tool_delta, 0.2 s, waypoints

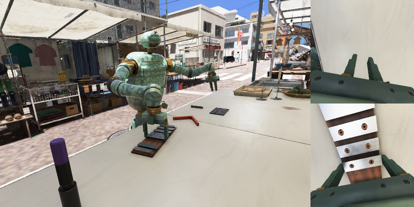R -16 348 710, 0 100 0, 90 0 -43, 96. L 521 272 1431, 16 98 -13, 61 -20 -76, 29. Base. Camera 374, -1 25 97, 100 5 0

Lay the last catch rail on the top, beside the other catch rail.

R500500510500500500490 L501501499 B500500500
